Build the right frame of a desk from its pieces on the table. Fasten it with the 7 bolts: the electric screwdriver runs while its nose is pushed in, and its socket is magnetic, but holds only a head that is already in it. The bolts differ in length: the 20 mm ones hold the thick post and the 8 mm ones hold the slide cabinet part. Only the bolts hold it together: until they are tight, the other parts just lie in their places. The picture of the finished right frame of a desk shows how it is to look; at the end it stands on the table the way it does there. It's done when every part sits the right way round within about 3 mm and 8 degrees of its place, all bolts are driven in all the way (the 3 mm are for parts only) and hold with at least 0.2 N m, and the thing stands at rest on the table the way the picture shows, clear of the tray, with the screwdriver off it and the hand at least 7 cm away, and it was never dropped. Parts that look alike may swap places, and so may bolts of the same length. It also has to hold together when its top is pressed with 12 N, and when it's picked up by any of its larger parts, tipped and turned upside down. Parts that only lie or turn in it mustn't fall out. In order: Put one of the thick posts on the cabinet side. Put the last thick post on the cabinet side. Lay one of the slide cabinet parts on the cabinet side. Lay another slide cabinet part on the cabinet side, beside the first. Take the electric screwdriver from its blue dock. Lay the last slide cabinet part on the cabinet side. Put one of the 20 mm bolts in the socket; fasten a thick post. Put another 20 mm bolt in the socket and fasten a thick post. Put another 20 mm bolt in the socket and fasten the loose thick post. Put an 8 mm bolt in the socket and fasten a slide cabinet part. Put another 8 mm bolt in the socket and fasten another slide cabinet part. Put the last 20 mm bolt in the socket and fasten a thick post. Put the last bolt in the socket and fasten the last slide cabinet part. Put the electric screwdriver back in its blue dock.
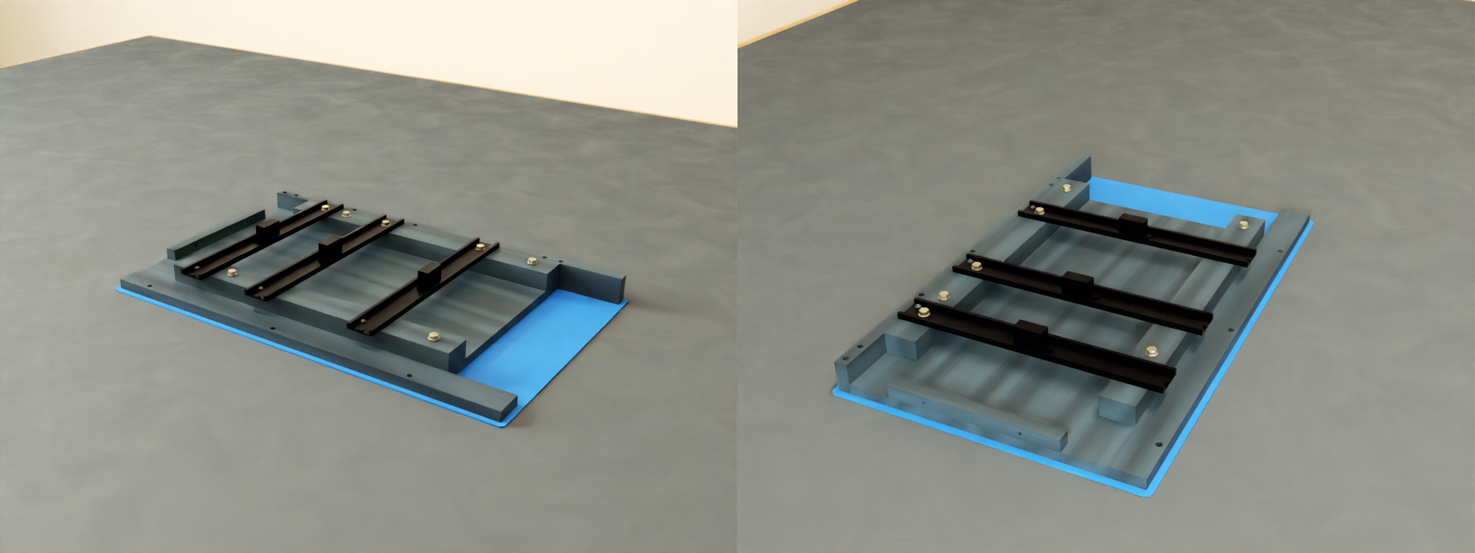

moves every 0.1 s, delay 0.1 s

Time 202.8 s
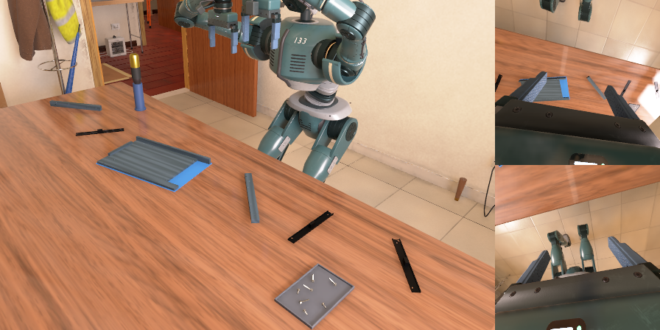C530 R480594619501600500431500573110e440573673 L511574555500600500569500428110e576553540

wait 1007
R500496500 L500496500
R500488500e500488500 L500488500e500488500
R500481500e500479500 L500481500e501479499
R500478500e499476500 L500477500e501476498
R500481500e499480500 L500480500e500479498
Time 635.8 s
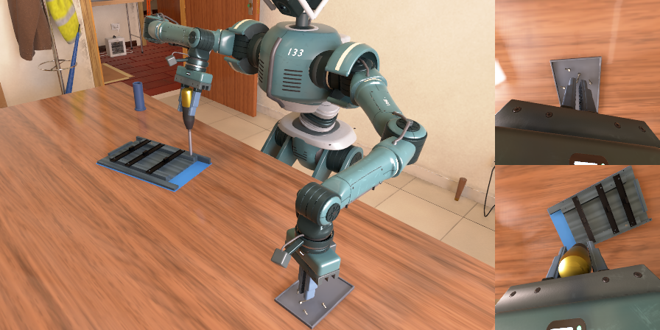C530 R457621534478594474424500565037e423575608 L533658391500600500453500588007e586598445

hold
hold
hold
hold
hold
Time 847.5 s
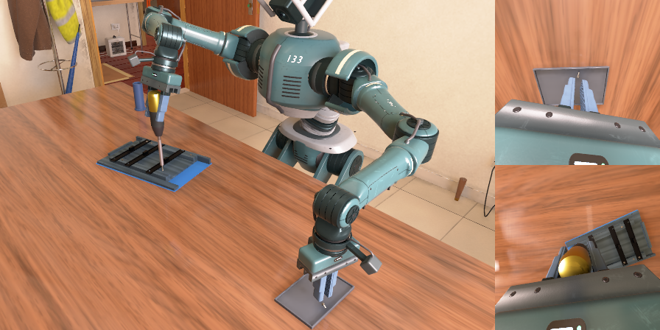C530 R439613503478594475424500565037e429565588 L542658391500600500414500450012e593598445

hold
hold
hold
hold
hold
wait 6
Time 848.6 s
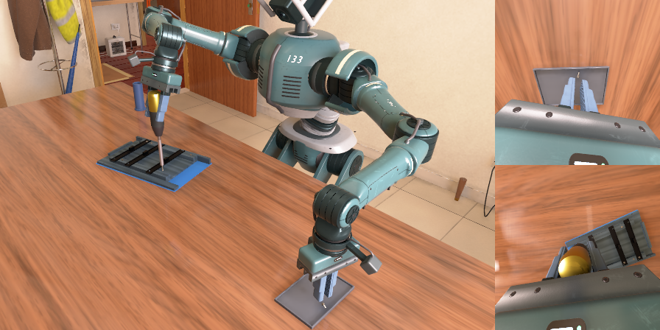C530 R439613503478594475424500565037e429565588 L542658391500600500414500450012e593598445

hold
hold
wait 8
R500501501
R501504502
R501505502
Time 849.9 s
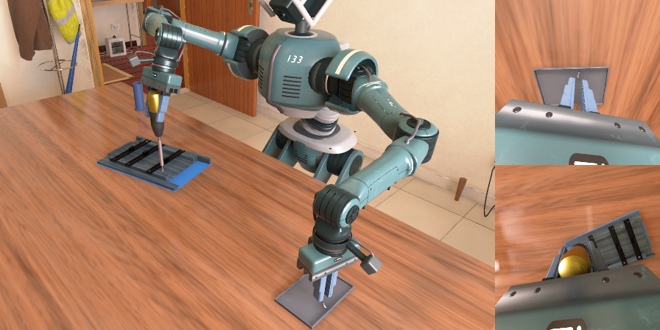C530 R439614503478594475424500565037e428566589 L542658391500600500414500450012e593598445

R500504501
R500503500
R501503500
hold
R500501500
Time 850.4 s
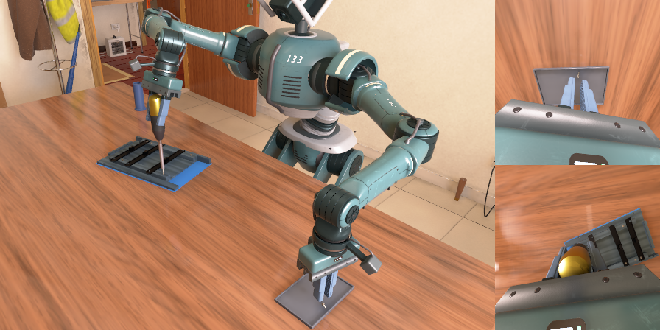C530 R440616503478594475424500565037e428567589 L542658391500600500414500450012e593598445

hold
R500501500
hold
hold
hold
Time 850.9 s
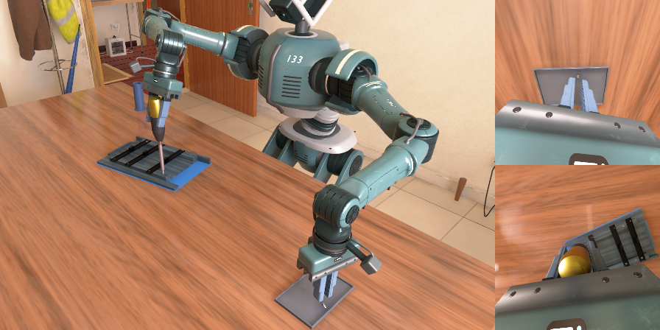C530 R439617503478594475424500565037e428567589 L542658391500600500414500450012e593598445

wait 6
R500499500
R500502500
R500505500
R501506500
R501505500
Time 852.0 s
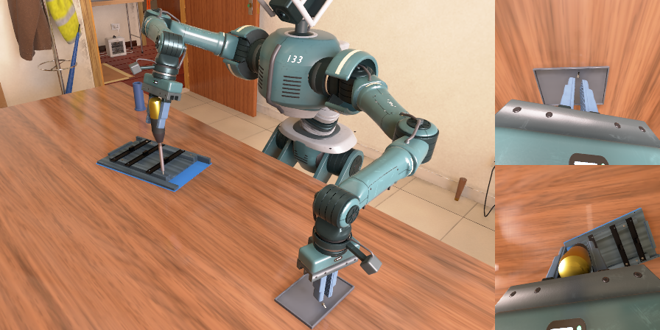C530 R439619503478594475424500565037e428568588 L542658391500600500414500450012e593598445

R500505500
R500506500
R500506500
hold
R500505500
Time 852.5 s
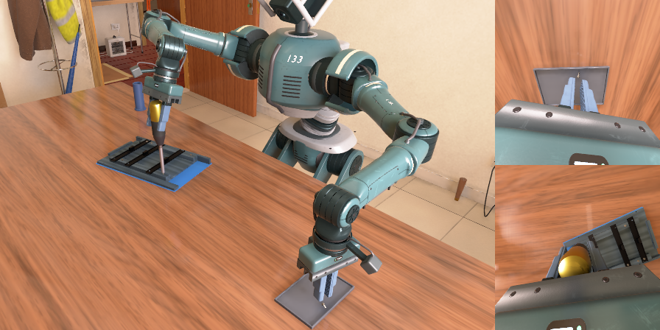C530 R440620503478594475424499565037e427569588 L542658391500600500414500450012e593598445

hold
R500506500
hold
hold
hold
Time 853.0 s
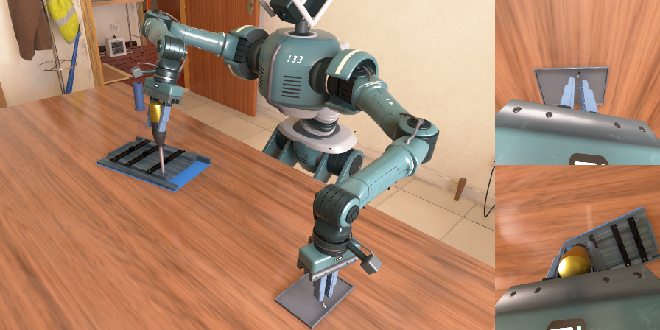C530 R440620503478594475424499565037e427569588 L542658391500600500414500450012e593598445

hold
hold
hold
hold
Re494525498
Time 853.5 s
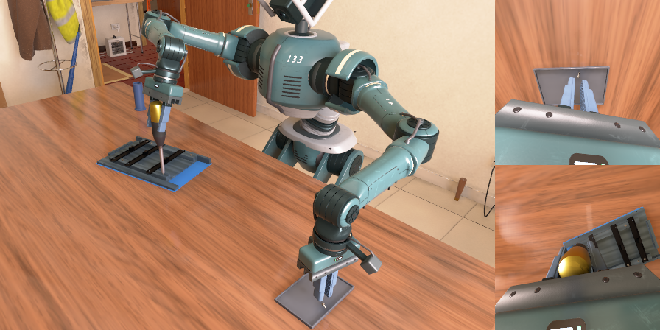C530 R440621503478594475424499565037e427569588 L542658391500600500414500450012e593598445

R499506500
hold
R499505500
hold
R500506500
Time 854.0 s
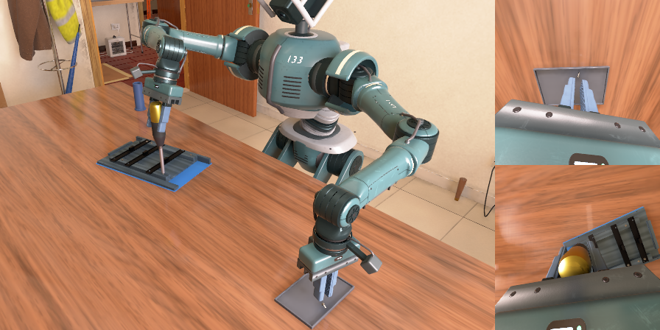C530 R440621503478594475424500565037e426575588 L542658391500600500414500450012e593598445

hold
hold
hold
hold
hold
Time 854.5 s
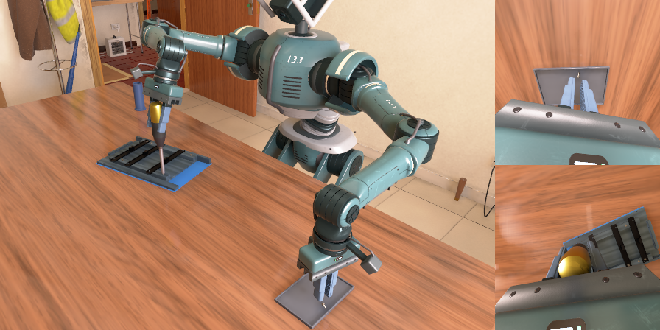C530 R440621503478594475424499565037e426575588 L542658391500600500414500450012e593598445

R500506500
hold
hold
hold
R499506500
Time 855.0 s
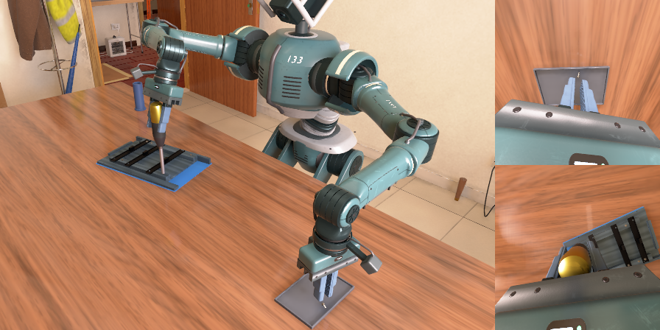C530 R440621503478594475424499565037e426575588 L542658391500600500414500450012e593598445

hold
hold
hold
R500506500
hold
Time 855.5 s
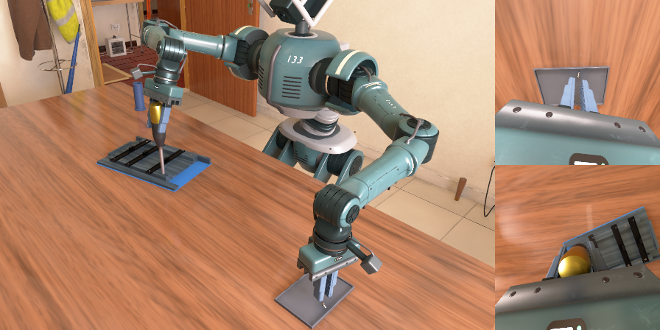C530 R440621503478594475424500565037e426575588 L542658391500600500414500450012e593598445

hold
hold
R500506500
hold
hold
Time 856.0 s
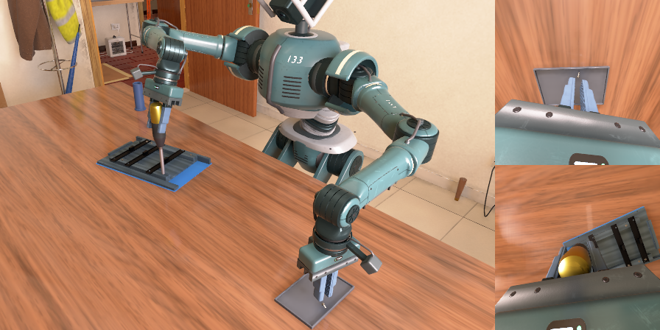C530 R440621503478594475424499565037e426575588 L542658391500600500414500450012e593598445

R499506499
hold
R500506500
R500506500 L499502500
L499505500500501500500
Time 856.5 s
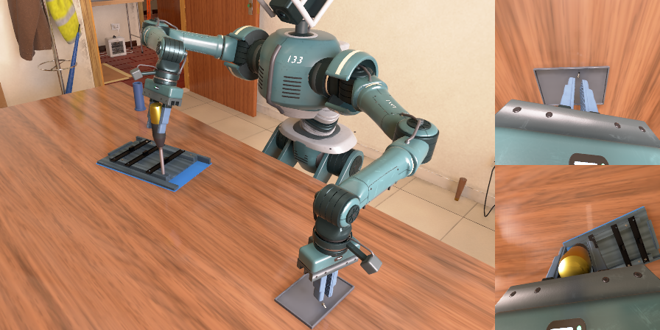C530 R440622503478594475424499565037e426575588 L542658391500600500414500450012e593598445

L499508500
L499510500
R499506500 L499509499500501500500
L500508500
L500506500
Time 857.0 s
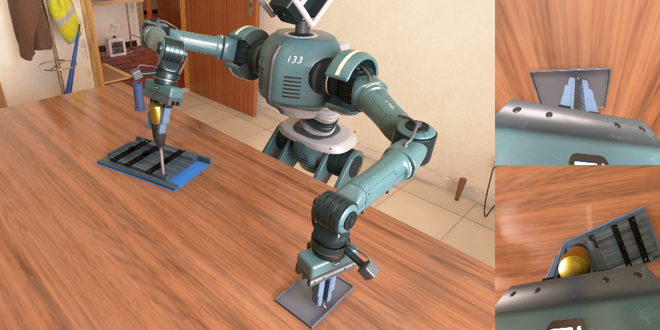C530 R440622503478594475424499565037e426575588 L542662391500600500413500451012e592599445

R500506500 L500504500
hold
L500501500
R499507500 L500501500500500500495
hold
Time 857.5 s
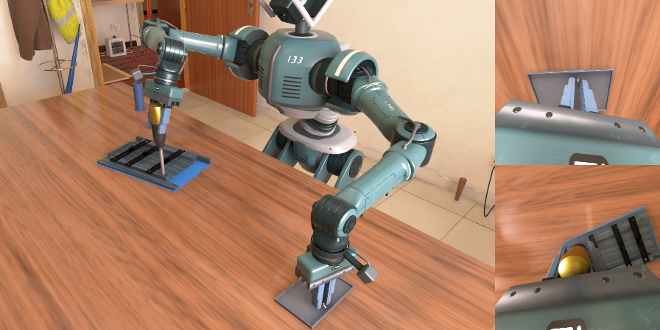C530 R440622503478594475424500565037e426575588 L542664391500600500413500451011e592600445

L500501499
hold
hold
hold
hold
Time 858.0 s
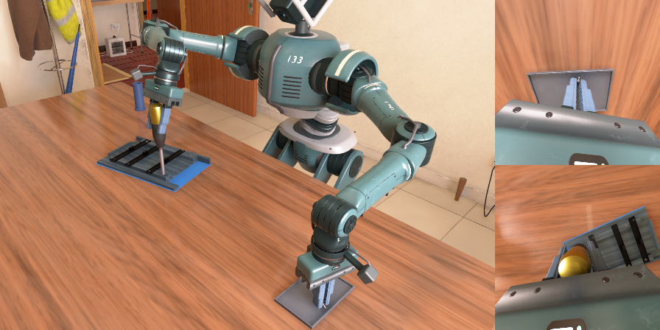C530 R440622503478594475424500565037e426575588 L542664391500600500413500451006e592600445

hold
hold
hold
hold
hold
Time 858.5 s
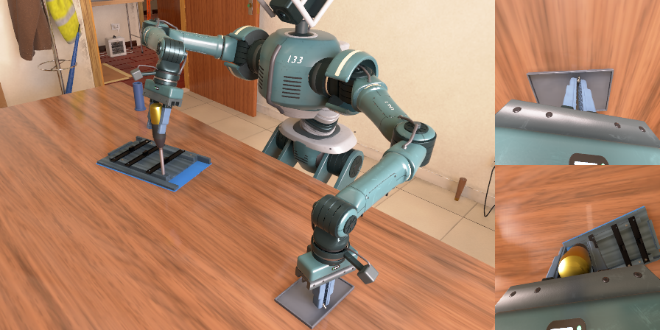C530 R440622503478594475424500565037e426575588 L542664391500600500413500451006e592600445

hold
hold
hold
hold
hold
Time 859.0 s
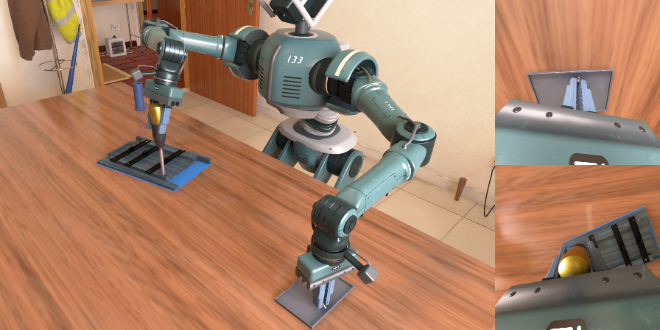C530 R440622503478594475424500565037e426575588 L542664391500600500413500451006e592600445

hold
hold
hold
hold
hold
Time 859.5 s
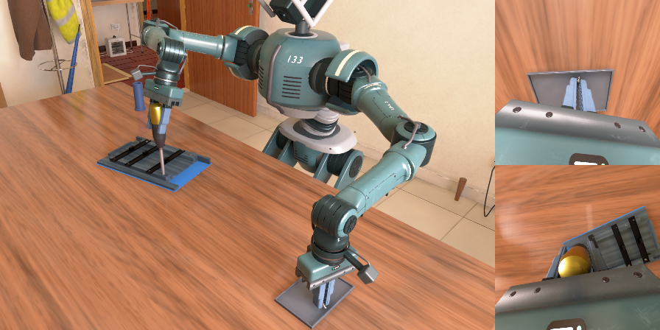C530 R440622503478594475424500565037e426575588 L542664391500600500413500451006e592600445

hold
hold
hold
hold
hold
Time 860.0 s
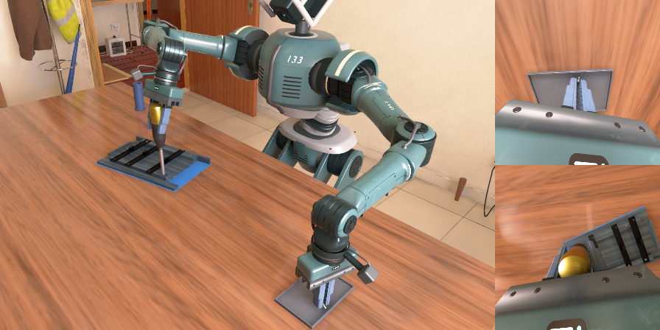C530 R440622503478594475424500565037e426575588 L542664391500600500413500451006e592600445

hold
hold
hold
hold
hold
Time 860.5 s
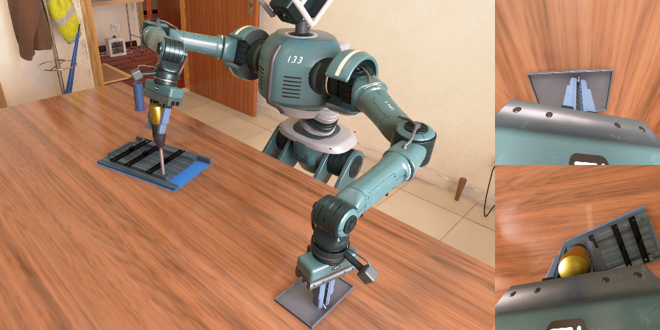C530 R440622503478594475424500565037e426575588 L542664391500600500413500451006e592600445

L500500500
L499498501
L496495503
L493495504
L492497505
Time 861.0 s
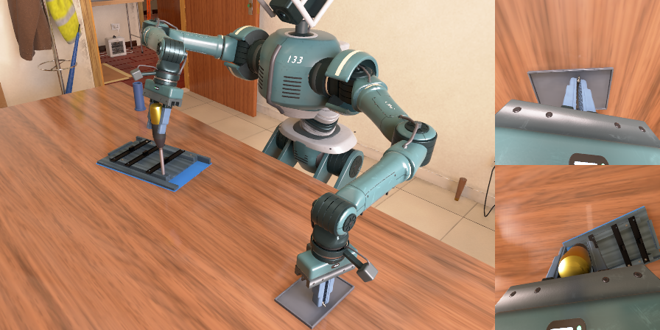C530 R440622503478594475424500565037e426575588 L541662392500600500413500451006e592599445

L492501505
L493505504
L495506503
L498505501
L499503500500500500505
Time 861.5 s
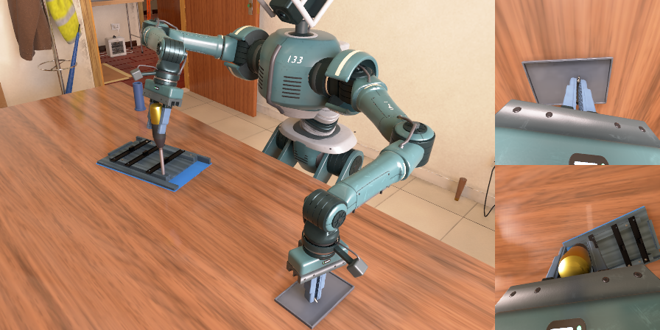C530 R440622503478594475424500565037e426575588 L538663394500600500413500451006e591600445

hold
L499501499
hold
hold
L499500499
L499498499500502500500
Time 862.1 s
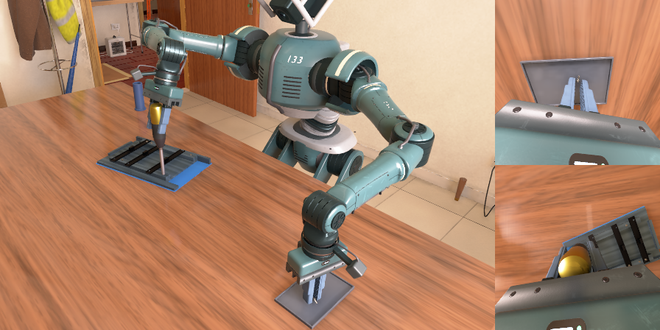C530 R440622503478594475424500565037e426575588 L538664394500600500413500451011e591600445

L500496500500506500500
L500494500500514500503
L500494499500524500500
L500496498500533500494
L501498497500540500500
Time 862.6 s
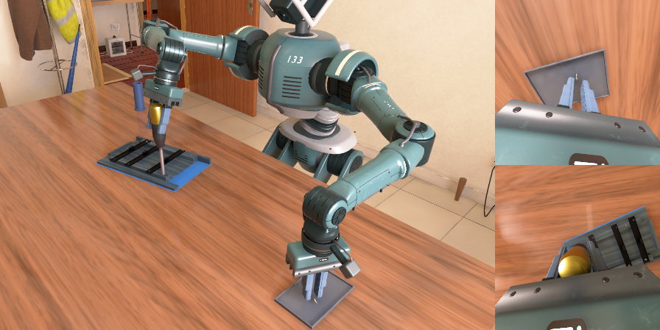C530 R440622503478594475424500565037e426575588 L538661393500600500401500484012e592599445

L501498497500544500500
L501498498500545500500
L501499498500546500500
L501499497500546500500
L500499497500546500500e498496499
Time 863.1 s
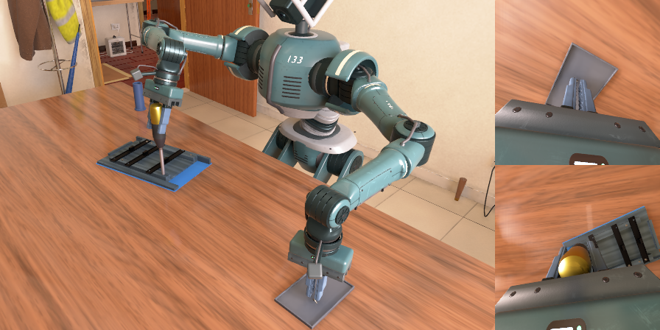C530 R440622503478594475424500565037e426575588 L538660392500600500424500565007e591599445

L500500497500545500500
L501499497500546500500
L502499498500546500500
L502499498500545500500
L501499497500546500500
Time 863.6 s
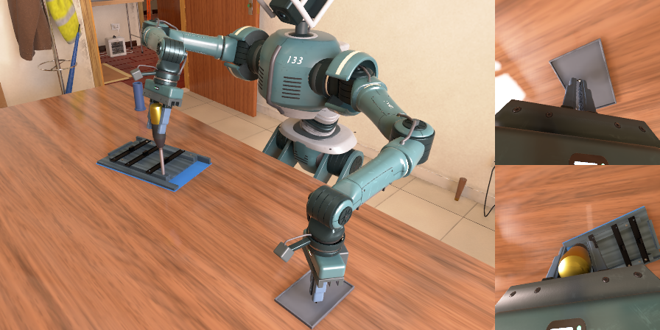C530 R440622503478594475424500565037e426575588 L538659391500600500501500600007e591598445

L500499497500546500500
L500500498500546500500
L500500498500543500500
L501499498500539500500
L501499499500532500500
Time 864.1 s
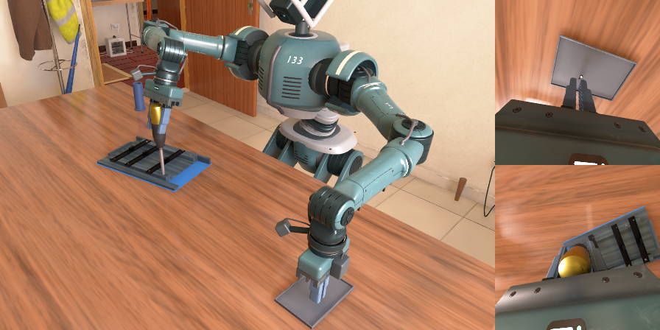C530 R440622503478594475424500565037e426575588 L538659390499600501574500567007e590598445

L500500499500522500500
L500500499500512500500
L500500499500505499500
hold
hold
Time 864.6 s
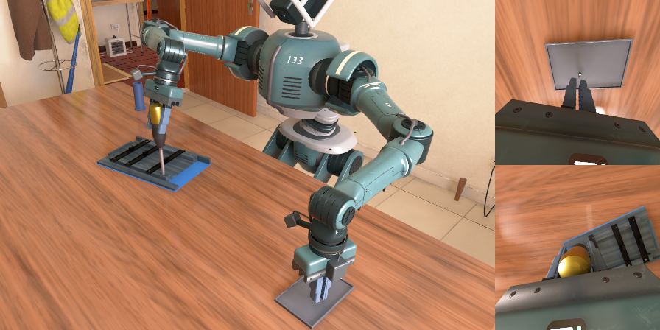C530 R440622503478594475424500565037e426575588 L539658390500600500587500549007e590598445

hold
hold
hold
hold
hold
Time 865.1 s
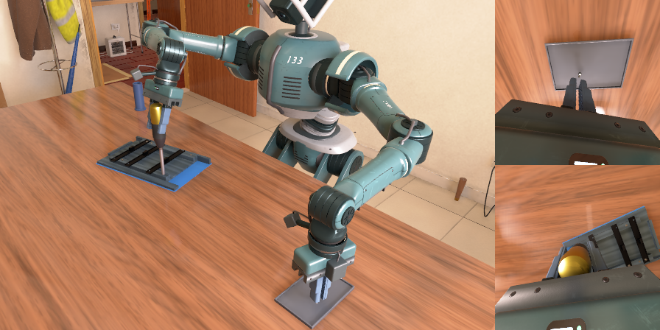C530 R440622503478594475424500565037e426575588 L539658390500600500587500549007e590598445

hold
hold
hold
hold
hold
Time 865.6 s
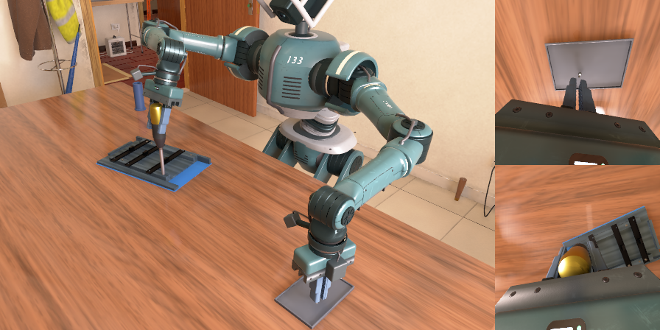C530 R440622503478594475424500565037e426575588 L539658390500600500587500549007e590598445

hold
hold
hold
hold
hold
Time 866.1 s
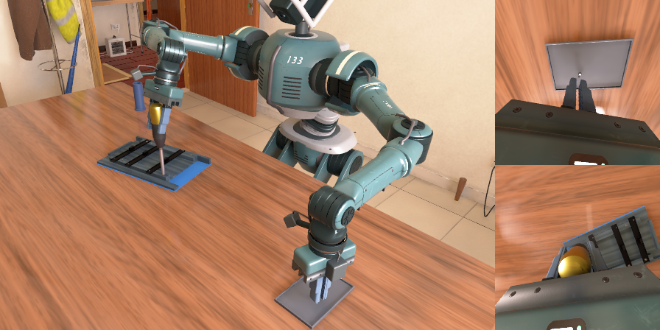C530 R440622503478594475424500565037e426575588 L539658390500600500587500549007e590598445

hold
hold
hold
hold
hold
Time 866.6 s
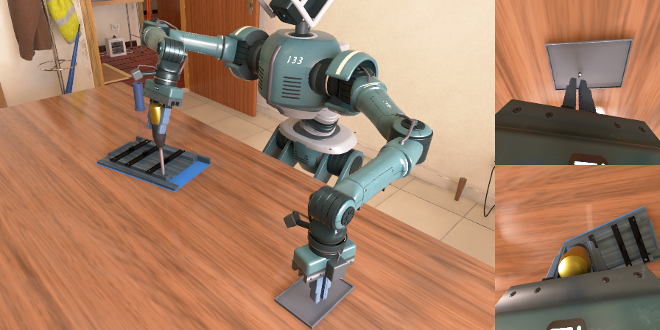C530 R440622503478594475424500565037e426575588 L539658390500600500587500549007e590598445

hold
hold
hold
hold
hold
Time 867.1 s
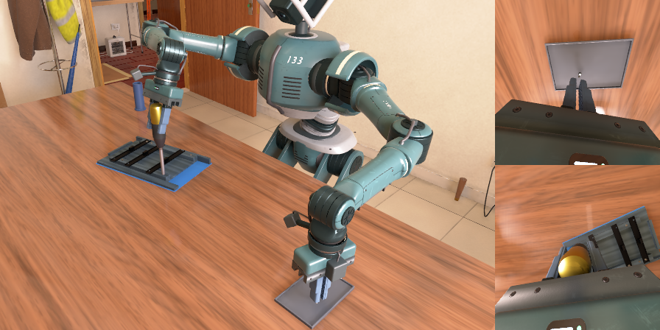C530 R440622503478594475424500565037e426575588 L539658390500600500587500549007e590598445

hold
hold
hold
L500502500
L500504500500499500500
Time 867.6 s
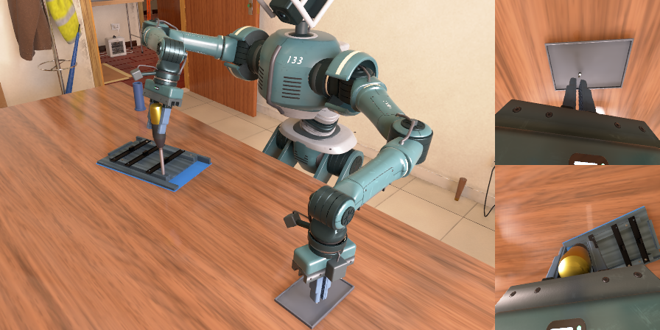C530 R440622503478594475424500565037e426575588 L539658390500600500587500549007e590598445

L501507500
L501510500500499500500
L501511500
L500509499
L500507499
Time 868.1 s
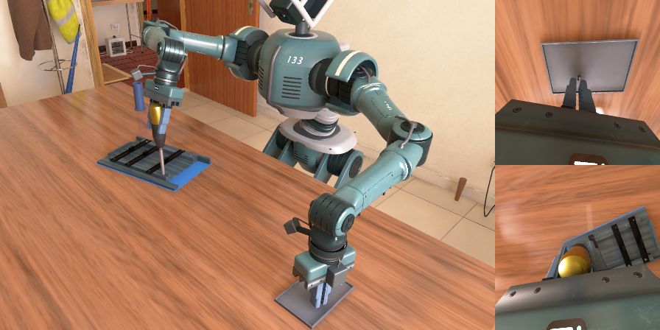C530 R440622503478594475424500565037e426575588 L539663390500600500586500550007e590600445

L500505500
L500504500
hold
L499503500500499500500
L499503500500499500493
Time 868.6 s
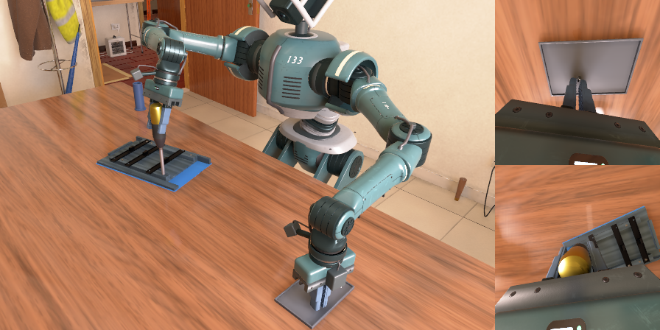C530 R440622503478594475424500565037e426575588 L539664390500600500586500551007e590600445

hold
hold
hold
hold
hold
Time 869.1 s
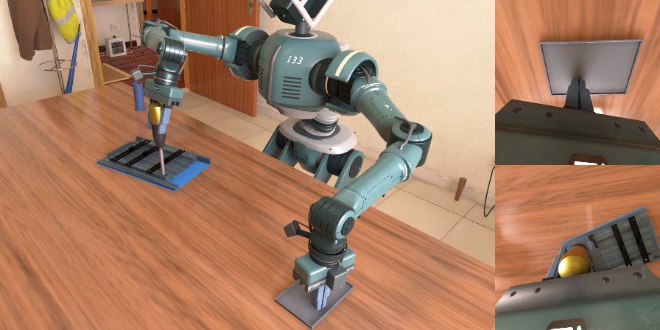C530 R440622503478594475424500565037e426575588 L539664390500600500586500551002e590600445

hold
hold
hold
hold
hold
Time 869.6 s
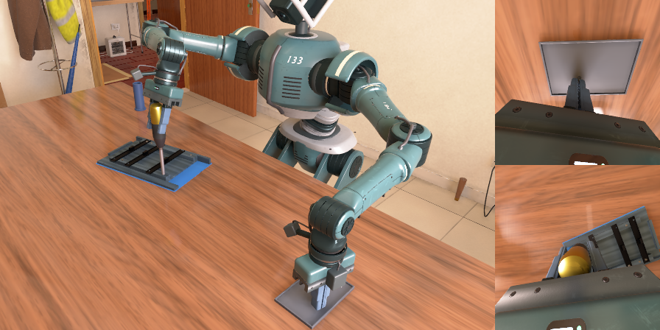C530 R440622503478594475424500565037e426575588 L539664390500600500586500551002e590600445

hold
hold
hold
hold
hold
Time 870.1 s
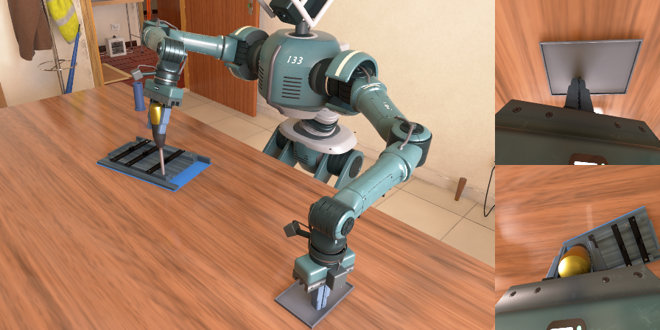C530 R440622503478594475424500565037e426575588 L539664390500600500586500551002e590600445

hold
hold
R500506499 L499502500
R500504499 L499501500
R500501499 L499496500
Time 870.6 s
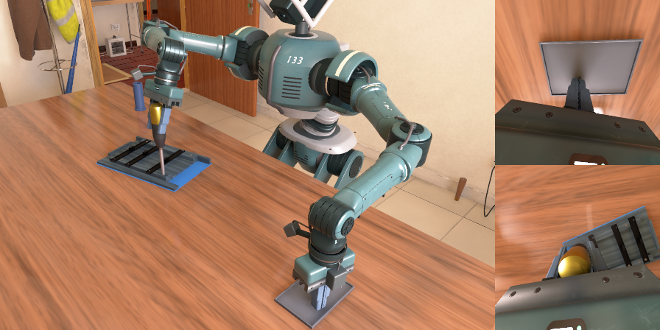C530 R440622503478594475424499565037e426575588 L539664390500600500586500551002e590600445

R499497499 L499486499
R499494500 L500477499
R500494500 L500476500
R501492500 L500481501e502489500
L500489501
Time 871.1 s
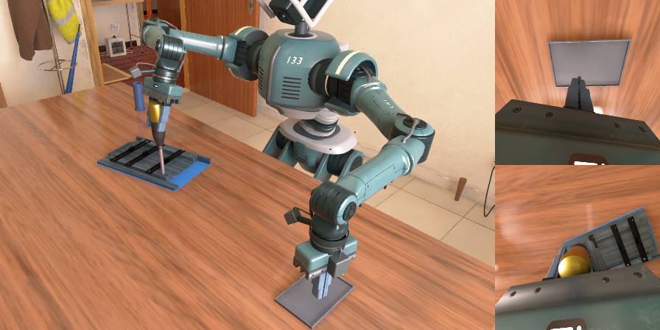C530 R440619503478594475424500565037e426575588 L539654390500600500586500551002e591596445

R500498500
hold
hold
hold
hold
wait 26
